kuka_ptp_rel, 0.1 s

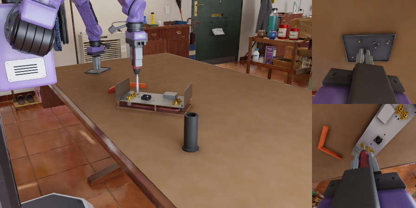R joints 158 -9 23 107 14 -58 44, 449 -74 923, 0 0 -100, -4 -100 0, 28. L joints 126 12 -36 89 43 -50 77, 464 524 788, -1 2 -100, 89 46 0, 7. Torso joints 658. Base. Camera -7 -1072 1155, 45 82 -35, 88 -48 -2

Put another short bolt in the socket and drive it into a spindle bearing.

R: PTP_REL {A1 -0.18, A2 -0.08, A3 -0.03, A4 0.00, A5 -0.06, A6 0.23, A7 -0.06}
R: GRIP(0.0)
L: GRIP(8.4)
